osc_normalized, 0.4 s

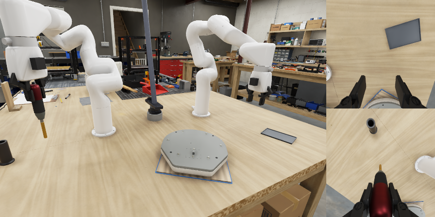R 264 -559 296, -1 0 -100, -74 67 1, 33. L 391 419 191, 0 1 -100, 100 0 0, 60. Camera 978 -419 456, -84 41 -34, 43 90 2

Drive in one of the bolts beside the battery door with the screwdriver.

[0.327, 0.423, -0.050, -0.006, -0.005, 0.372, 1.00, 0.000, 0.000, 0.000, 0.000, 0.000, 0.000, -0.36]
